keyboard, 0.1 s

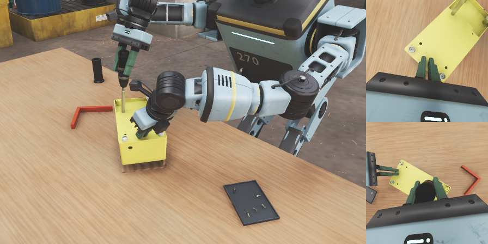R -179 400 988, -31 88 -36, -80 -4 59, 32. L -113 530 841, -41 82 41, 71 1 70, 7. Base. Camera 656, 0 51 86, 100 0 0

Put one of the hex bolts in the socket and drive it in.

R> x32 L> w1
